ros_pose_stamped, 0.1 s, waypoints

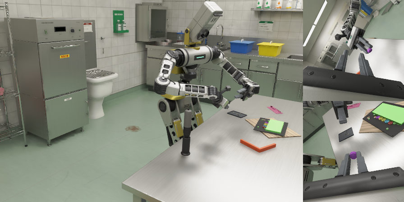R 385 -56 899, -7 82 -57, 97 -8 -23, 18. L 400 45 960, 0 -100 0, -34 0 -94, 30. Base. Camera 1276 -1446 1443, -72 63 -31, 65 76 2
right_pose: {position: {x: 0.3847, y: -0.0557, z: 0.8995}, orientation: {x: -0.685, y: -0.562, z: -0.263, w: 0.383}}
right_gripper: {position: 0.0176}
left_pose: {position: {x: 0.4001, y: 0.0454, z: 0.9603}, orientation: {x: 0.123, y: -0.695, z: 0.698, w: 0.120}}
left_gripper: {position: 0.0296}
base: {forward: 0.0000, left: 0.0000, turn_left: 0.000}

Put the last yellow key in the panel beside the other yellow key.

right_pose: {position: {x: 0.3927, y: -0.0220, z: 0.9371}, orientation: {x: -0.621, y: -0.463, z: -0.361, w: 0.519}}
right_gripper: {position: 0.0151}
left_pose: {position: {x: 0.4004, y: 0.0452, z: 0.9605}, orientation: {x: 0.123, y: -0.695, z: 0.698, w: 0.120}}
